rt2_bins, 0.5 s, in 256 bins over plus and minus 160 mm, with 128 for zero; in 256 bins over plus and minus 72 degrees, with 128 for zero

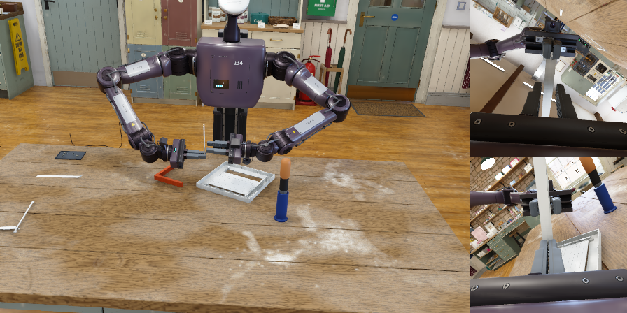R 403 -82 140, 0 100 0, 87 0 -50, 2. L 431 -54 187, 1 -100 3, 87 -1 -50, 21. Base. Camera 1958 81 862, -91 -2 -42, -4 100 4

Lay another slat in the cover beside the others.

0 128 128 128 128 128 128 255 128 119 129 128 128 128 206 128 128 128
